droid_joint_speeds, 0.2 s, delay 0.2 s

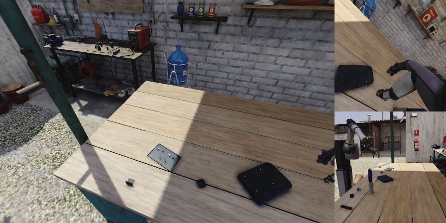R joints 163 -1 -32 115 -118 27 111, 475 -314 273, 4 4 -100, 99 -16 3, 48, tips 13 8 105, 20 67 105, 5 70 105, -9 34 56. Torso joints 729. Base. Head 20 40. Camera 130 28 653, 72 26 -64, 34 -94 0

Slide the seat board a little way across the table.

[-0.16, 1.33, 1.05, -0.19, -0.30, -1.67, -0.04, 0.82, 0.000, 0.028, 0.000, 0.000, -0.020, 0.000, 0.000, -0.035, 0.000, 0.000, 0.000, 0.000, 0.002, 0.000, 0.000, 0.00, 0.00, 0.00]
